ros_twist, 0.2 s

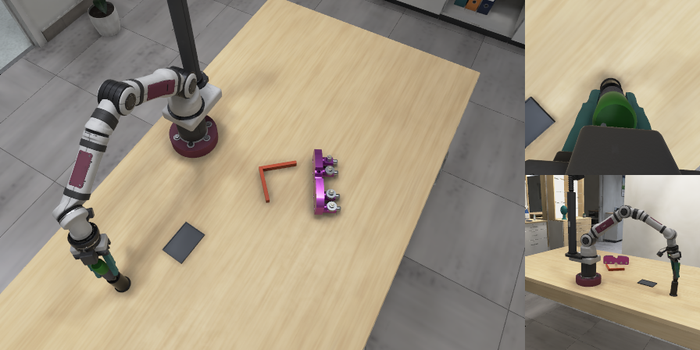R 123 -541 134, 17 -20 -96, -77 -64 0, 32. Camera 629 -577 1158, -25 43 -87, 86 51 0

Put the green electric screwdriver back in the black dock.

twist: {linear: {x: 0.001, y: 0.000, z: -0.019}, angular: {x: 0.00, y: 0.00, z: 0.00}}
gripper: {position: 0.000}
